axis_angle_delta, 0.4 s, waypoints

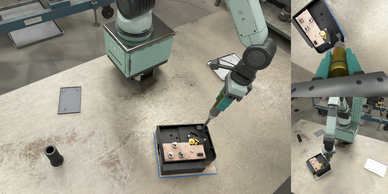R 479 19 232, -4 -13 -99, -65 76 -8, 33. Camera 662 -489 829, -46 40 -80, 57 82 8

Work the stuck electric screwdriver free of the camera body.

position: -0.5 -0.3 0.2; rotation: 0.32 -0.94 0.11 3.5; gripper: 0.0
